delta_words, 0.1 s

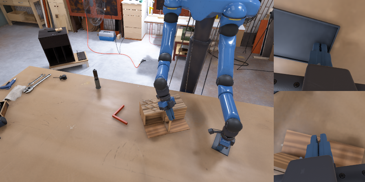R 204 793 642, 33 83 -44, -80 0 -60, 6. L 497 933 519, 0 100 0, -50 0 -87, 2. Base. Camera 948, -1 67 75, 100 1 0

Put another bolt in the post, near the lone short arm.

R right 0 close 6 L down 1 close 2 B500500500
